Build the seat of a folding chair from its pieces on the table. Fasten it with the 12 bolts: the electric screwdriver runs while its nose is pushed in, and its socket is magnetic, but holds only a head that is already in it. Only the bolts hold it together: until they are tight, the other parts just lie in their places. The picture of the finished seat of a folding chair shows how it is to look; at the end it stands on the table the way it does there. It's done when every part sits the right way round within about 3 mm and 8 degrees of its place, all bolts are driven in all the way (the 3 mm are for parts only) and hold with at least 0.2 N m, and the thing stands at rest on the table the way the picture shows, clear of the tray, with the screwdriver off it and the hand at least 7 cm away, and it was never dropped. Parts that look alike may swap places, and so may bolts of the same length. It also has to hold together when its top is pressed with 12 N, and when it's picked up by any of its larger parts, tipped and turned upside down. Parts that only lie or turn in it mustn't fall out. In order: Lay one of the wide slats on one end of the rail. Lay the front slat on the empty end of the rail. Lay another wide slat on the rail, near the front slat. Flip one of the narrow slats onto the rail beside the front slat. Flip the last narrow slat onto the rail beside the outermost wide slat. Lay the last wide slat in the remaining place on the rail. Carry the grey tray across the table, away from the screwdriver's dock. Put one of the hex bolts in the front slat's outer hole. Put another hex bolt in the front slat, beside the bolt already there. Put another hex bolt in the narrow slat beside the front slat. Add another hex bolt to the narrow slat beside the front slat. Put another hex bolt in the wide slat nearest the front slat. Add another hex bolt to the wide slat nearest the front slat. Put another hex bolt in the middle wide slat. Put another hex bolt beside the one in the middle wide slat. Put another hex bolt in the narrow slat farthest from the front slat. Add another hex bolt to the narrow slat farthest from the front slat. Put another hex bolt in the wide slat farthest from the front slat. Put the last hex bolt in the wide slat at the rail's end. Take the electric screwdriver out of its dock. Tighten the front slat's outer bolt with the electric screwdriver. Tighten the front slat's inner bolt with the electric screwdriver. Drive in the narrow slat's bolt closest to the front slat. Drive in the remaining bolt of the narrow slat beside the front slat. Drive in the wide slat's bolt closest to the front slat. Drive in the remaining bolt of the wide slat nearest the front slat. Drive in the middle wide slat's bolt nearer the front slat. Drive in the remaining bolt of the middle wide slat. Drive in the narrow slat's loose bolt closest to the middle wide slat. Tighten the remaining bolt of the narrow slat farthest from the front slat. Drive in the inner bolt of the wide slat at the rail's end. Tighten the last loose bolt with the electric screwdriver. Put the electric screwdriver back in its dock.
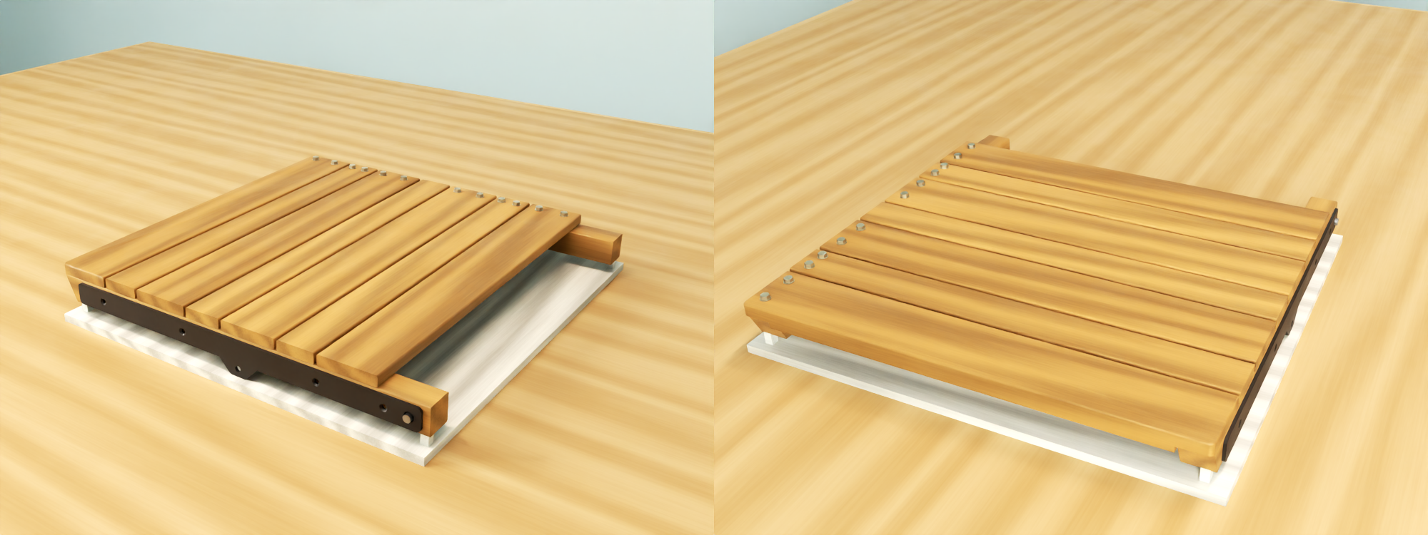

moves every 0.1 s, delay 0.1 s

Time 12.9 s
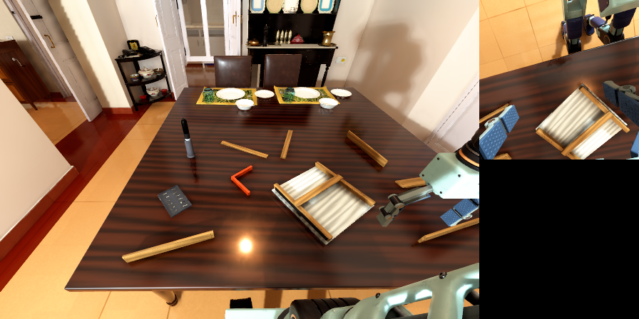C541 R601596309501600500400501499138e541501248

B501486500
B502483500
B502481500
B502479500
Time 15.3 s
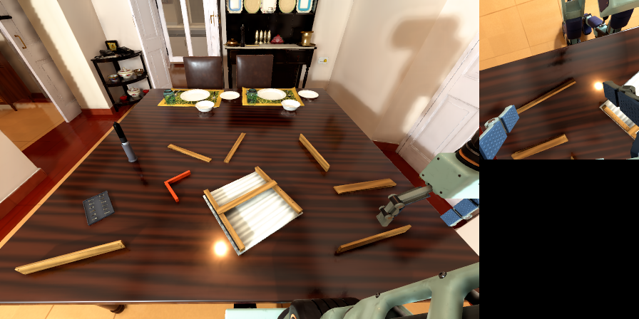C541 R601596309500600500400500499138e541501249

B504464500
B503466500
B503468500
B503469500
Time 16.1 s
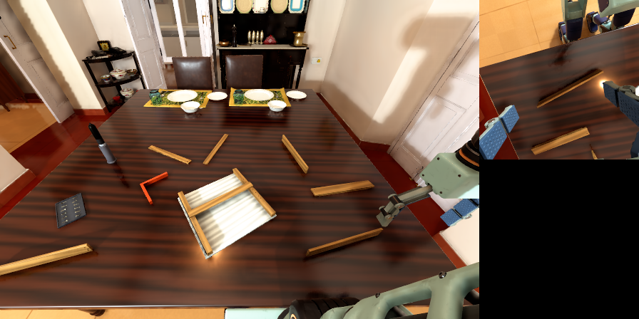C541 R601596309500600500400500499138e540501248

B502480500
B501483500
B501486500
B501489500
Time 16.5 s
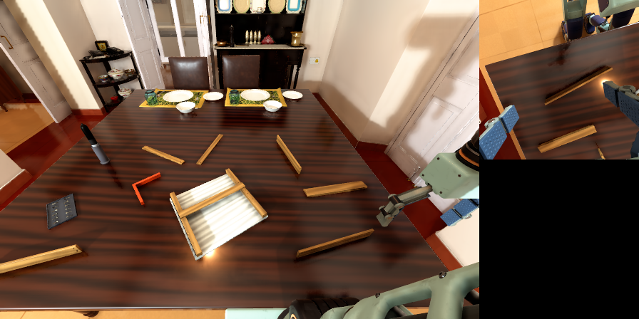C541 R601596309500600500400500499138e541501249

B501491500
B501494500
hold
hold
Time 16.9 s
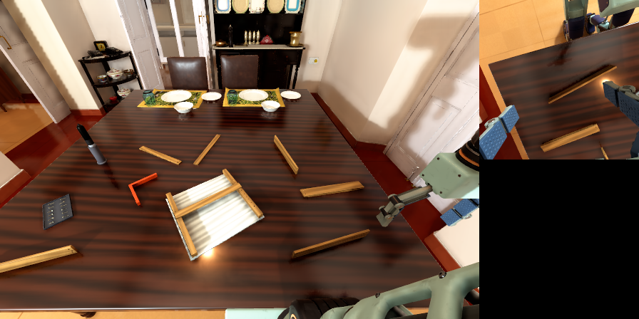C541 R601596309500600500400500499138e541501248

hold
hold
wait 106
B500503500
B499510500
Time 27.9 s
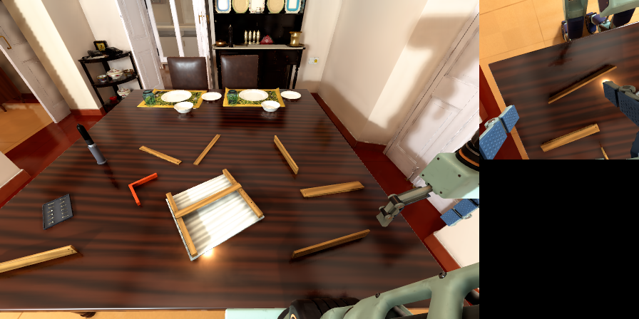C541 R601596309500600500400500499138e541501248

B499517500
B499519500
B499515500
hold
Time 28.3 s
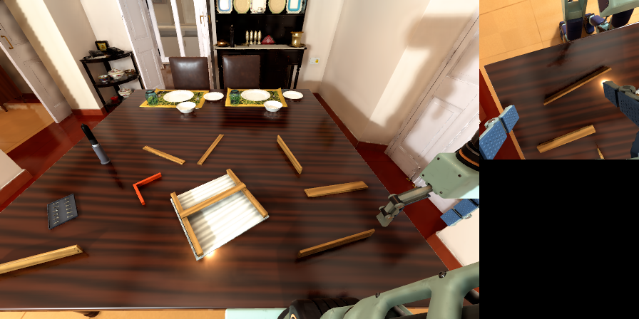C541 R601596309501600500400501499138e541501248

hold
hold
hold
hold
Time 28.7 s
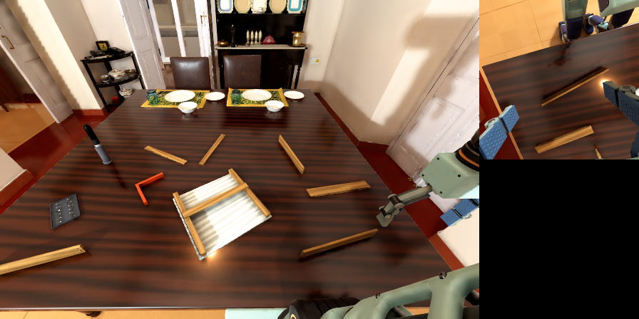C541 R601596309500600500400500499138e541501248

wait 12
R499502500500501500460
R495509503500507500460
R491519506500514500460
R486529510500522500460
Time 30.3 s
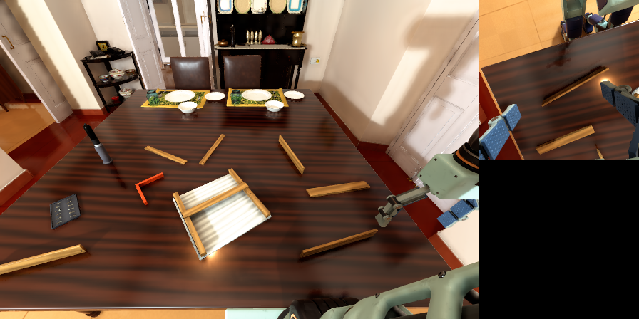C541 R599599310500600500400500506118e541501250

R482536512500528500460
R480540512500530500460
R478542512500531500460
R479540512501530500460
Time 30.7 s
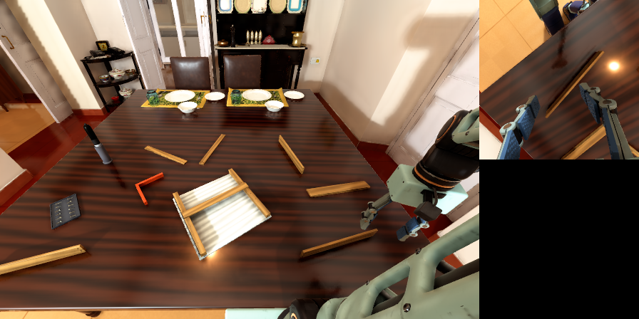C541 R593613314500600499409501541066e541501257

R479540512501530500500
R479541512501531500500
R479540512500530500500
R480536511500528500500
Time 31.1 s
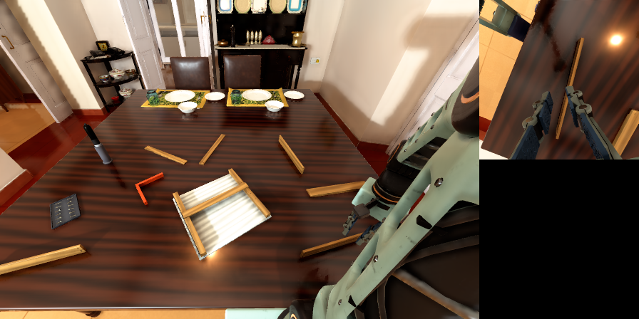C541 R583633319500600499441501581026e539503275

R483532510501525500500
R488524508501518500500
R492517505501512500500
R496509503501506500500
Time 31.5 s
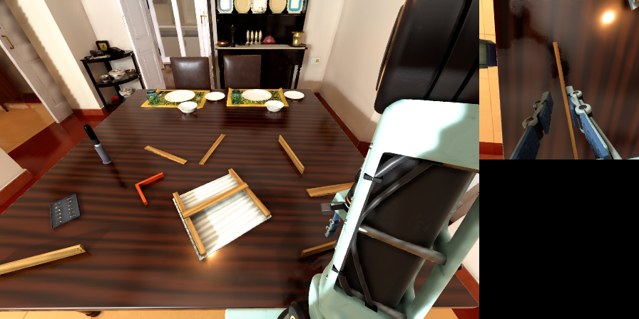C541 R577645323500600498470501595026e538506287

hold
R500499500
R500499500500500500500
R500500500
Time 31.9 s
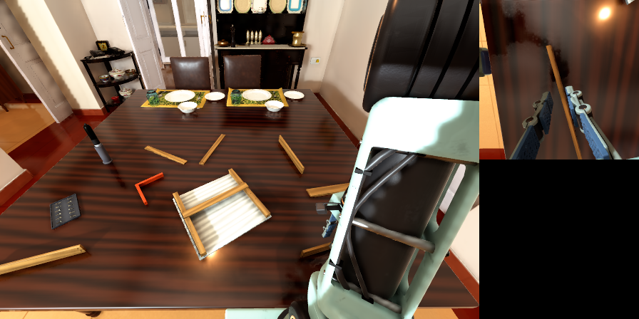C541 R576647324500600499473501596026e538506288

hold
hold
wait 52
R500502500
R498510501
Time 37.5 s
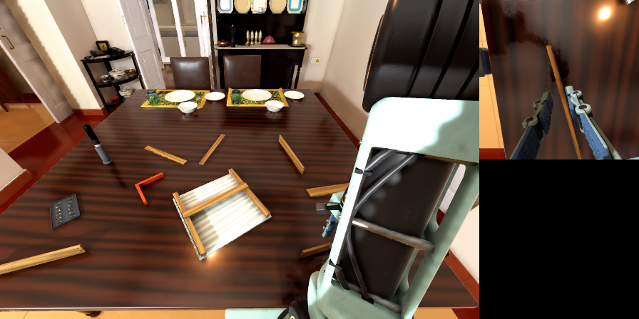C541 R576647324500600499473501596026e538506288

R497518501
R497524501
R499524500
R500520499
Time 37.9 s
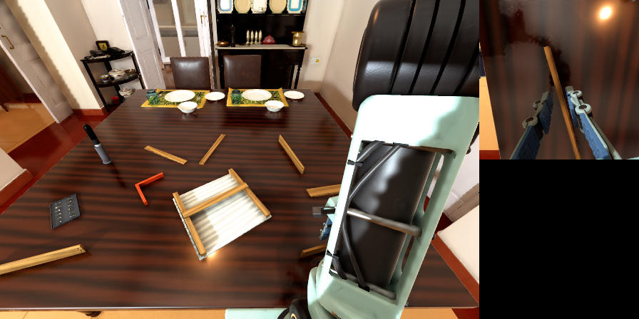C541 R575655324500600499473501596026e540510297

R500514499501500500494
R500508497
R501504495500500500491
R502502494
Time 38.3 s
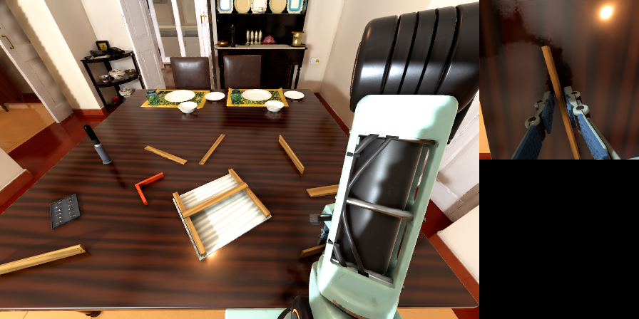C541 R575660323500600499474501596020e542512300

R502501494500500500507
R501501496
R500502498500500500512
R501503499
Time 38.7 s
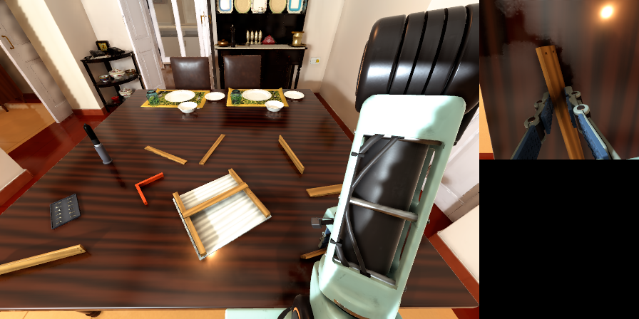C541 R576661321500600499473501596024e544512300

R501503499500500500503
R500504499
R500504499
R500503499500500500504
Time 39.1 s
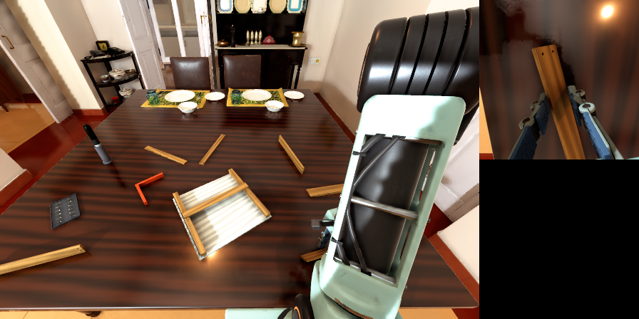C541 R576663321500600499473501596034e545513301

R501503498500500500507
R501503497
R501502498500500500503
R500501499
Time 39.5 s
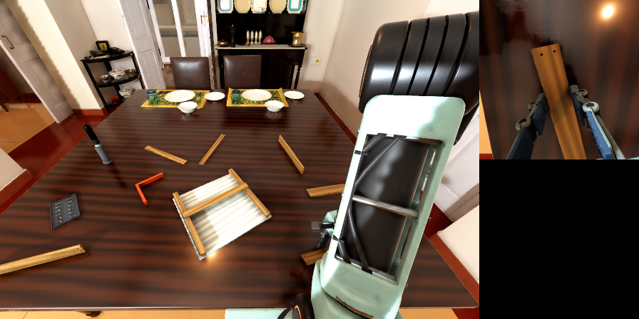C541 R576664320500600499473501596044e546513301

R500501499500500500504
R500501498
R501501498500501500503
R501500498
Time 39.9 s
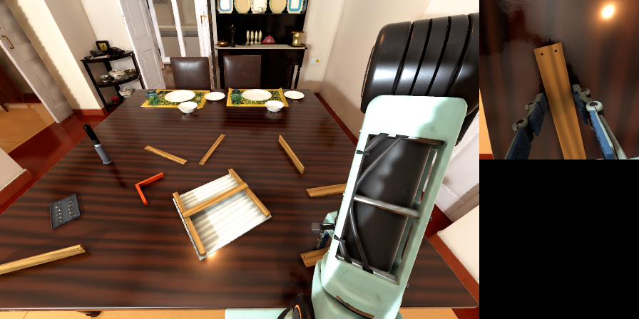C541 R576664319500600499473501596048e547513301

R501500498500500500505
R501500498
R501501498
R500503499
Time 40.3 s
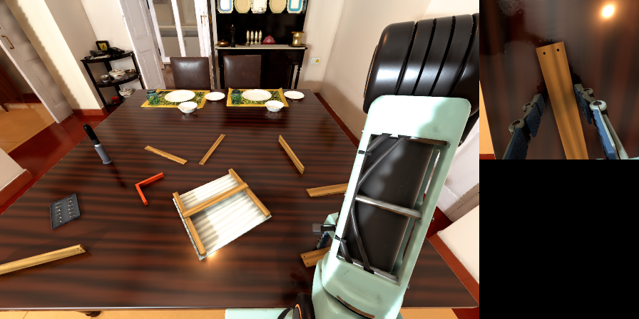C541 R577664318500600499474501597055e547513301

R499504499
R500504500
R500503500
hold
